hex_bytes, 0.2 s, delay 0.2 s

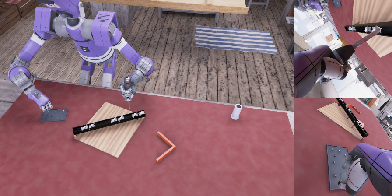R -604 1041 979, -5 100 4, 87 6 -49, 3, tips 17 34 106, 18 60 108, 7 44 74, -10 40 66. L -96 862 868, 11 18 -98, 98 -17 8, 0, tips 37 -66 101, 20 -35 72, 5 -34 71, -9 -30 67. Base. Camera 1082, 0 70 72, 100 1 0

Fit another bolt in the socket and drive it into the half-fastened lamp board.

800800800800800800F7C80080080080080080080080080080080080088A89B8417ED80E80DFFF800800800800800800800800800800800800800800800
